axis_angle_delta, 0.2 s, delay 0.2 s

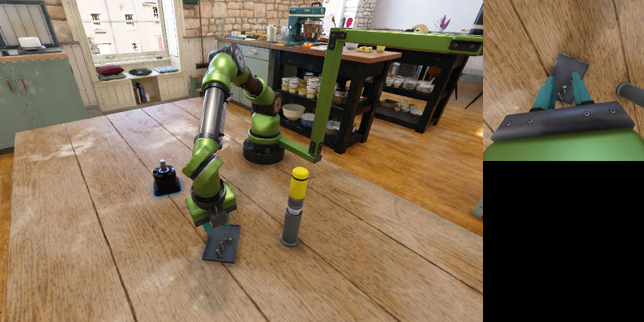R 392 260 58, -21 -21 -96, -96 22 17, 34. Camera 601 621 494, -53 -67 -52, -79 61 1

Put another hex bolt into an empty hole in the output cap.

position: 0.1 0.9 -2.1; rotation: 0.62 -0.16 -0.77 4.6
